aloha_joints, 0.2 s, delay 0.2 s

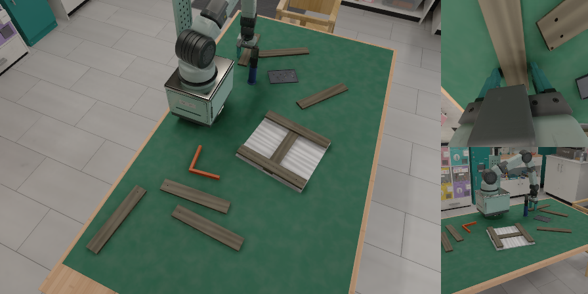R joints -80 59 6 104 -17 18 4, 47 429 18, 0 0 -100, 100 8 0, 66. Camera 463 -848 1108, -23 51 -83, 91 41 0
[-1.388, 1.023, 0.102, 1.823, -0.291, 0.310, 0.069, 0.70]

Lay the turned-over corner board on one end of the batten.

[-1.388, 1.023, 0.102, 1.823, -0.291, 0.310, 0.069, 0.44]
